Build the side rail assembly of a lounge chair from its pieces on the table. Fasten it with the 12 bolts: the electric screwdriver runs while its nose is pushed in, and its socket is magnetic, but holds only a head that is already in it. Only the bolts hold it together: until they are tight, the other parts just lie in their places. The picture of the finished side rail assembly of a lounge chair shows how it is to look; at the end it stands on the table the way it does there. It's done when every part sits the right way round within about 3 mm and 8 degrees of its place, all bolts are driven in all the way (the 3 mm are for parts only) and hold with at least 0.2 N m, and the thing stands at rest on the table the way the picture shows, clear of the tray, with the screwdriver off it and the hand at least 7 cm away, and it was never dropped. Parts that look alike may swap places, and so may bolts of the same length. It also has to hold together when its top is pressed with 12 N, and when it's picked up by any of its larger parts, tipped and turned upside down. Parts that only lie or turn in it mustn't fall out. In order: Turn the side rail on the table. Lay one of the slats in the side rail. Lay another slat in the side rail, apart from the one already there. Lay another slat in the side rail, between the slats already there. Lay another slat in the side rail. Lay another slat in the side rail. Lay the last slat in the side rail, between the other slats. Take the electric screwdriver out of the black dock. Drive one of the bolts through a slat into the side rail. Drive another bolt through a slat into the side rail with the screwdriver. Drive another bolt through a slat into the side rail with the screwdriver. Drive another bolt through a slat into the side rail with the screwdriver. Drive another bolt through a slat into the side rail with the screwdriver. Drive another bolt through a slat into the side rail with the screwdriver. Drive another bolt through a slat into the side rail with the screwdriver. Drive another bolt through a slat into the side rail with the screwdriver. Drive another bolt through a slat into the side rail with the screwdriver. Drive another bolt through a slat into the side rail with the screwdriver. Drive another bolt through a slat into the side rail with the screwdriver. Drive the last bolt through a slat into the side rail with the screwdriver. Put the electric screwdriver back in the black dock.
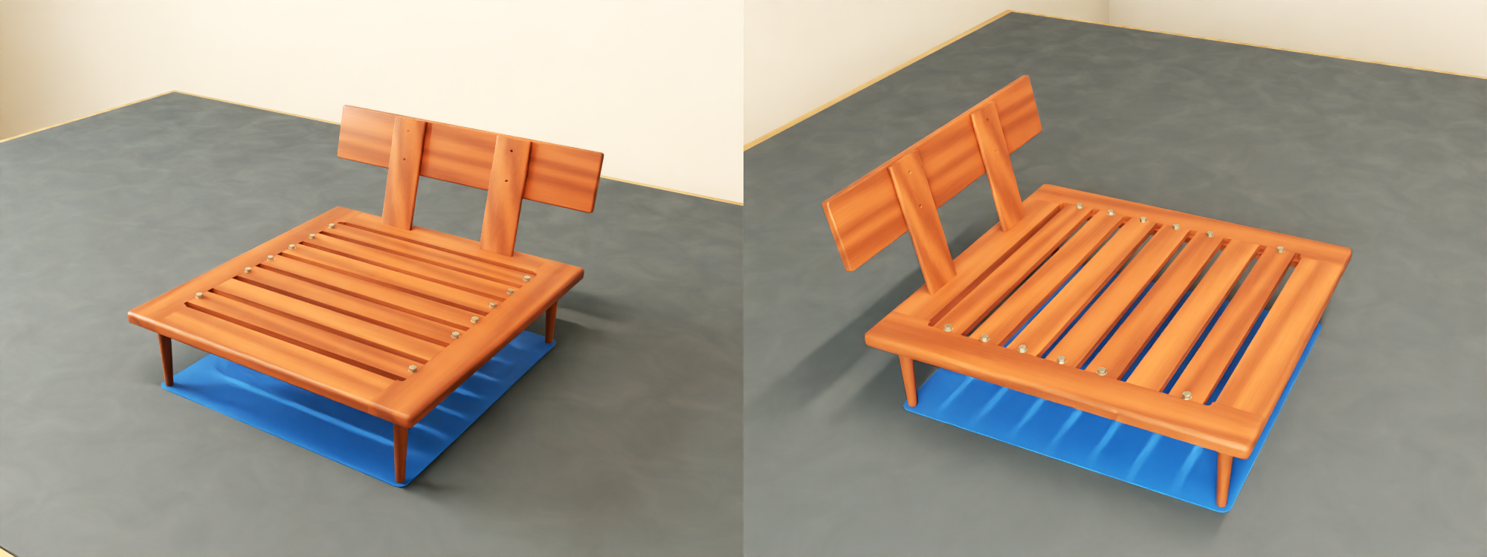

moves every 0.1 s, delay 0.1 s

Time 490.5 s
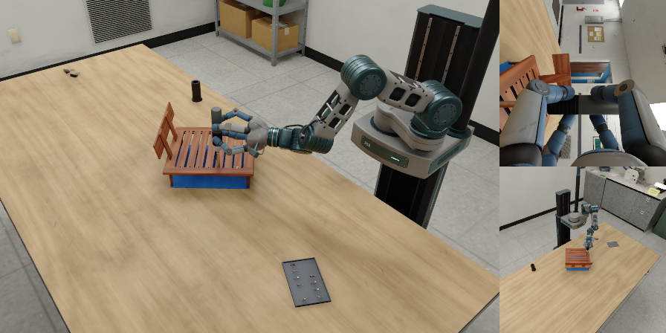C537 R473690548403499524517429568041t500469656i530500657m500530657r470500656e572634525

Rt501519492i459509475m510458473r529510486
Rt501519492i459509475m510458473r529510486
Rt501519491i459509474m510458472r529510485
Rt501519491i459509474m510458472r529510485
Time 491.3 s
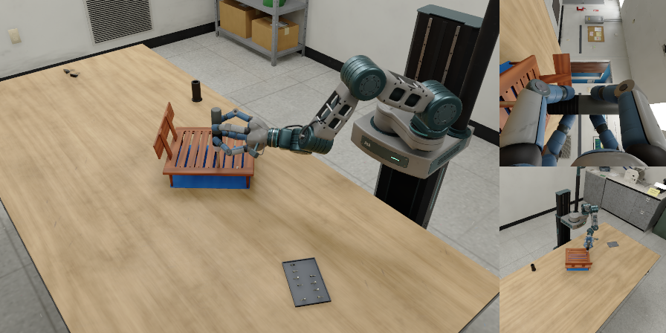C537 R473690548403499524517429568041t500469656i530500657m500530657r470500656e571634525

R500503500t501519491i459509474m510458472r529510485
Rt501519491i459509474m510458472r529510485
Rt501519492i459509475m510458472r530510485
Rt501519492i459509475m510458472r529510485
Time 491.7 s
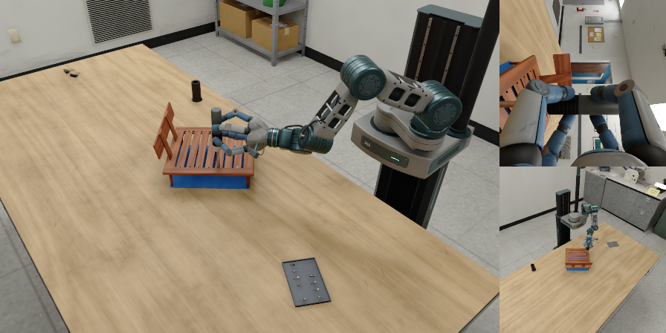C537 R473690548403499523517429568042t500470656i530500656m500530657r470500656e571634525

Rt501519492i459509475m510458472r529510485
Rt501519492i459509475m510458472r529510485
Rt501519492i459509475m510458472r529510485
Rt501519492i459509475m510458472r529510485
Rt501519492i459509475m510458472r529510485
Rt501519492i459509475m510458472r529510485
Rt501519492i459509475m510458472r529510485
Rt501519492i459509475m510458472r529510485
Rt501519492i459509475m510458472r529510485
Rt501519492i459509475m510458472r529510485
Rt501519492i459509475m510458472r529510485
Rt501519492i459509475m510458472r529510485
Rt501519492i459509475m510458472r529510485
Rt501519492i459509475m510458472r530510485
Rt501519492i459509475m510458472r530510485
R500501500t501519492i459509475m510458472r530510485
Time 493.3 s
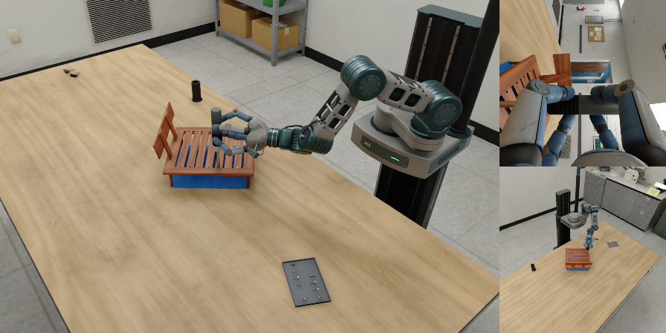C537 R473690548403500524517429568042t500469656i530500656m500530657r470500656e571635525

R500499500t501518492i459509475m510458472r530510485
R500497499t501518492i459509475m510458472r530510485
R501497499t501519492i459509475m510458472r530510485
R501496499t501519492i459509474m510458472r530510484
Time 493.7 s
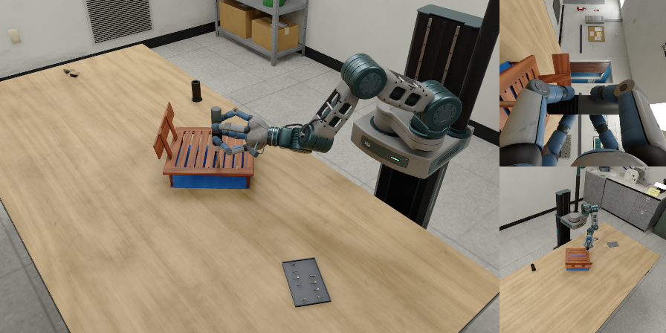C537 R473689548403500524517429568042t500469656i530500656m500530657r470500656e572633525

R501494499t501519492i459509474m510458472r530510484
R500492499t501519492i459509474m510458472r530510484
R501490500t501519492i459509475m510458472r530510485
R500492501t501519492i459509475m510458472r530510485
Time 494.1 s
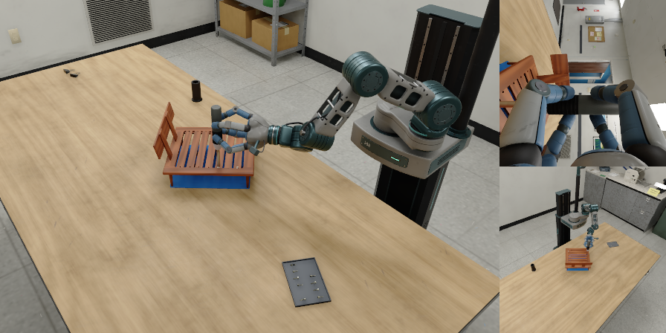C537 R473687548403500524516429568042t500469656i530500656m500530657r470500656e573631525

R500493501t501519492i459509475m510458472r530510485
Rt501519492i459509474m510458472r530510484
Rt501519492i459509474m510458472r530510484
Rt501519492i459509474m510458472r530510484
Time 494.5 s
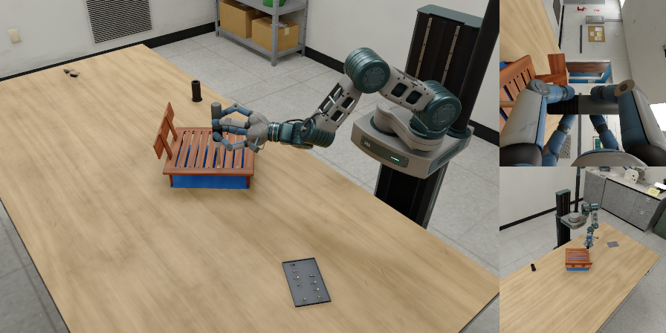C537 R473685548403500524516429568042t500469656i530500656m500530657r470500656e573629526

Rt501519492i459509474m510458472r530510484
Rt501518492i459509474m510458472r530510484
Rt501518492i459509474m510458472r530510484
Rt501518492i459509474m510458472r530510484
Rt501518492i459509474m510458472r530510484
Rt501518492i459509474m510458472r530510484
Rt501518492i459509475m510458472r530510484
Rt501518492i459509475m510458472r530510484
Rt501518492i459509475m510458472r530510484
Rt501518493i459509475m510458472r530510485
Rt501518493i459509475m510458472r530510485
Rt501518492i459509475m510458472r530510484
Rt501519492i459509475m510458472r530510484
Rt501518492i459509475m510458472r530510484
Rt501518492i459509475m510458472r530510484
Rt501518492i459509475m510458472r530510484
Rt501518492i459509475m510458472r530510484
Rt501518492i459509475m510458472r530510484
Rt501518492i459509475m510458472r530510484
Rt501518492i459509475m510458472r530510484
Rt501518492i459509475m510458472r530510484
Rt501518492i459509474m510458472r530510484
Rt501518492i459509474m510458472r530510484
Rt501518492i459509475m510458472r530510484
Rt501518493i459509475m510458472r530510484
Rt501518493i459509475m510458472r530510484
Rt501518493i459509475m510458472r530510484
Rt501518492i459509475m510458472r530510484
Rt501518492i459509475m510458472r530510484
Rt501518492i459509475m510458472r530510484
Rt501518492i459509475m510458472r530510484
Rt501518493i459509475m510458472r530510484
Rt501518493i459509475m510458472r530510484
Rt501518493i459509475m510458472r530510484
Rt501518492i459509475m510458472r530510484
Rt501518492i459509475m510458472r530510484
Rt501518492i459509475m510458472r530510484
Rt501518493i459509475m510458472r530510484
Rt501518493i459509475m510458472r530510484
Rt501518493i459509475m510458472r530510484
Rt501518492i459509475m510458472r530510484
Rt501518492i459509475m510458472r530510484
Rt501518492i459509475m510458472r530510484
Rt501518493i459509475m510458472r530510484
Rt501518493i459509475m510458472r530510484
Rt501518493i459509475m510458472r530510484
Rt501518492i459509475m510458472r530510484
Rt501518492i459509475m510458472r530510484
Rt501518492i459509475m510458472r530510484
Rt501518493i459509475m510458472r530510484
Rt501518493i459509475m510458472r530510484
Rt501518493i459509475m510458472r530510484
Rt501518492i459509475m510458472r530510484
Rt501518492i459509475m510458472r530510484
Rt501518492i459509475m510458472r530510484
Rt501518493i459509475m510458472r530510484
Rt501518493i459509475m510458472r530510484
Rt501518493i459509475m510458472r530510484
Rt501518492i459509475m510458472r530510484
Rt501518492i459509475m510458472r530510484
Rt501518492i459509475m510458472r530510484
Rt501518493i459509475m510458472r530510484
Rt501518493i459509475m510458472r530510484
Rt501518493i459509475m510458472r530510484
Rt501518492i459509475m510458472r530510484
Rt501518492i459509475m510458472r530510484
Rt501518492i459509475m510458472r530510484
Rt501518493i459509475m510458472r530510484
Rt501518493i459509475m510458472r530510484
Rt501518493i459509475m510458472r530510484
Rt501518493i459509475m510458472r530510484
Rt501518492i459509475m510458472r530510484
Rt501518492i459509475m510458472r530510484
Rt501518492i459509475m510458472r530510484
Rt501518493i459509475m510458472r530510484
Rt501518493i459509475m510458472r530510484
Rt501518493i459509475m510458472r530510484
Rt501518493i459509475m510458472r530510484
Rt501518492i459509475m510458472r530510484
Rt501518492i459509475m510458472r530510484
Rt501518493i459509475m510458472r530510484
Rt501518493i459509475m510458472r530510484
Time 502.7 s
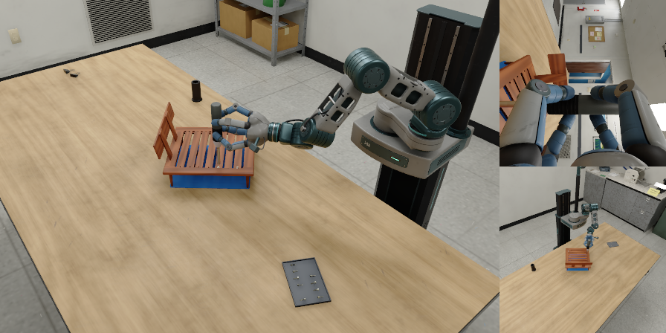C537 R473685548403500524516429568042t500469656i530500657m500530657r470500656e573629526

Rt501518493i459509475m510458472r530510484
Rt501518492i459509475m510458472r530510484
Rt501518492i459509475m510458472r530510484
R500498500t501518493i459509475m510458472r530510484
R500493499501500499500t501518493i459509475m510458472r530510484
R499486496502500497500t501518493i459509475m510458472r530510484
R497483489506500491500t501518493i459509475m510458472r530510484
R496485480510499484500t501518492i459509475m510458472r530510484
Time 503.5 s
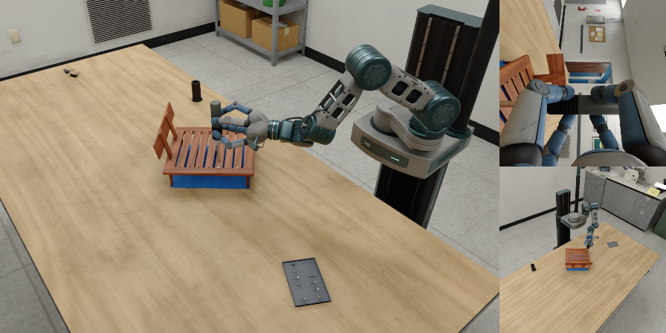C537 R473683547403502524515428567042t500469656i530500657m500530657r470500656e574626526

R498492470514496479500t501518492i459510475m510458472r530510484
R501500462515493476500t501518492i459510475m510458472r530510484
R505507457516490476500t501518493i459510475m510458472r530510484
R508512455516488477500t501518493i459510475m510458472r530510484
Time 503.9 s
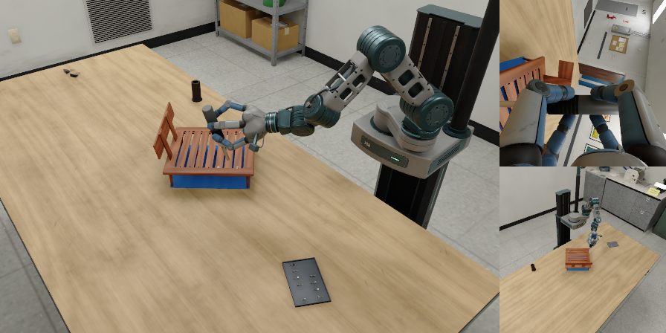C537 R472680536406525522490416553042t500469656i530500657m500530657r470500656e581613524

R511518455515485479500t501518493i459510475m510458472r530510484
R513523455513484480500t501518492i459510475m510458472r530510484
R515527457512483481500t501518492i459510475m510458472r530511484
R516529458512482483500t501518492i459510475m510458472r530511484
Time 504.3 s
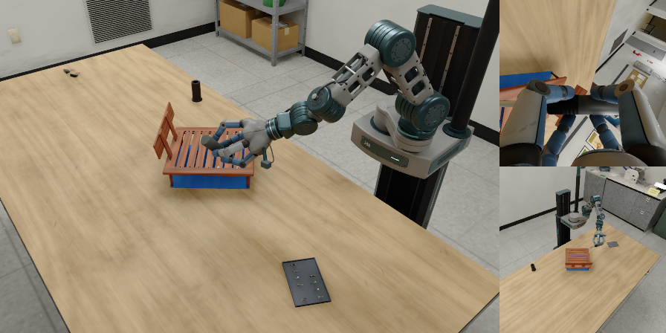C537 R476689517414550512455415528042t500469656i530500657m500530657r470500656e584609521

R519529460512480484500t501518493i459510475m510458472r530511484
R522527461511479485500t501518493i459510475m510458472r530511484
R526525461511478486500t501518492i459510475m510458472r530511483
R530524461511477486500t501518492i459510475m510458472r530511483
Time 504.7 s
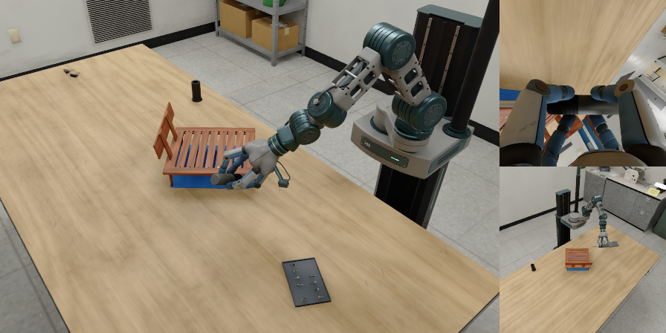C537 R486703497428570498430428494042t500469656i530500657m500530657r470500656e582610517

R530523462510476486500t501518492i459510475m510458472r530511484
R530522463510475487500t501518492i459510475m510458472r530511484
R530520464509473488500t501518492i459510475m510458472r530511484
R533517464508472489500t501518492i459510475m510458472r530511484
